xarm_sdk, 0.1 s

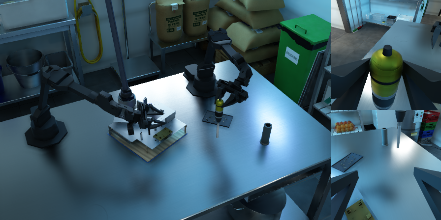R 456 13 224, 28 89 -36, 96 -29 2, 66. L 577 233 316, 33 -87 -37, -94 -35 -1, 35. Camera 1635 -504 1308, -71 32 -63, 42 91 -1
right.set_servo_cartesian([455.5, 12.9, 224.0, 176.7, -69.1, 76.1])
right.set_gripper_position(850)
left.set_servo_cartesian([576.6, 232.8, 316.2, -178.7, -68.5, -70.6])
left.set_gripper_position(446)

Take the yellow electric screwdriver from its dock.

right.set_servo_cartesian([456.2, 15.7, 225.1, 181.1, -69.7, 71.1])
left.set_servo_cartesian([558.4, 192.1, 297.6, -178.0, -68.6, -77.2])
left.set_gripper_position(382)
